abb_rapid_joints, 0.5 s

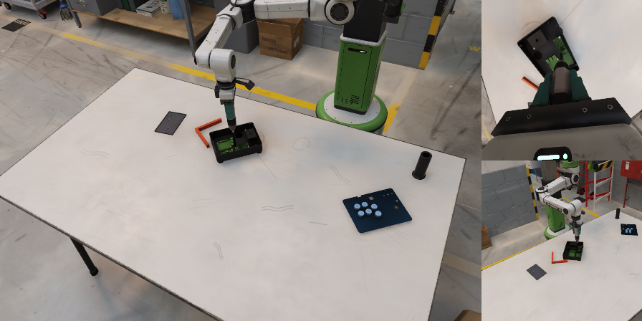R joints 82 87 -95 93 -94 85 -104, 737 -270 987, 1 0 -100, 90 43 0, 33. Torso joints 463. Base. Camera 1652 381 1897, -57 -39 -73, -49 87 -9
MoveAbsJ [81.8,86.9,-94.8,93.0,-93.8,85.1,-103.8], vmax, fine, tool0;
g_MoveTo 32.9;
Set_torso [462.7];
Set_base [0.0,0.0,0.0];

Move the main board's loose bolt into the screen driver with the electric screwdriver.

MoveAbsJ [81.8,86.6,-94.6,92.9,-93.9,85.3,-129.3], vmax, fine, tool0;
g_MoveTo 0.0;
